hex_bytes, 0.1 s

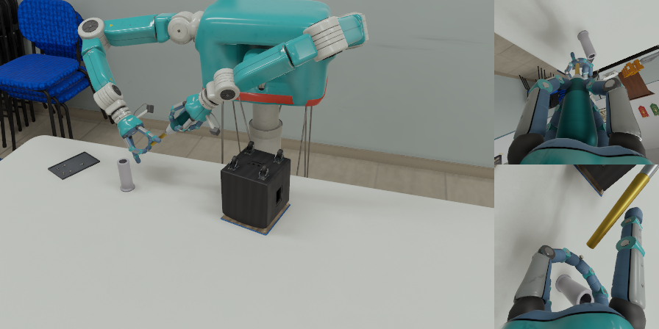R -325 812 1320, 57 71 -42, -60 0 -80, 0, tips 0 -5 111, 84 0 118, 0 6 111, -75 0 122. L -211 692 1287, -70 68 23, -7 26 -96, 26, tips 0 20 122, 20 0 122, 0 -20 122, -21 0 122. Base. Camera 1693, -1 55 84, 100 1 0

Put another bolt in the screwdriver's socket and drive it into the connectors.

800800800800800800FF080080080080080080080080080080080080080180A824800800800E8F800800800800800800800800800800800800800800800
